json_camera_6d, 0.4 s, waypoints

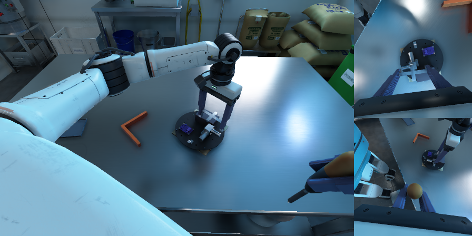R 276 112 321, -42 39 82, 54 -62 57, 34. L 128 0 611, 0 68 73, -71 -52 48, 88. Base. Head 33 48. Camera 1322, 0 -68 -74
{"right": {"position": [0.276, 0.112, 0.321], "rotation": [-0.730, -0.682, -0.054, 0.539, -0.622, 0.568], "gripper": 0.034}, "left": {"position": [0.128, 0.000, 0.611], "rotation": [-0.708, 0.518, -0.480, -0.706, -0.517, 0.484], "gripper": 0.088}, "base": [0.000, 0.000, 0.000], "head": [0.571, 0.829]}

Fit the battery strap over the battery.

{"right": {"position": [0.276, 0.111, 0.320], "rotation": [-0.730, -0.682, -0.054, 0.539, -0.622, 0.568], "gripper": 0.000}, "left": {"position": [0.129, -0.038, 0.666], "rotation": [-0.640, 0.570, -0.515, -0.768, -0.466, 0.439], "gripper": 0.078}, "base": [0.000, 0.000, 0.000], "head": [0.569, 0.829]}
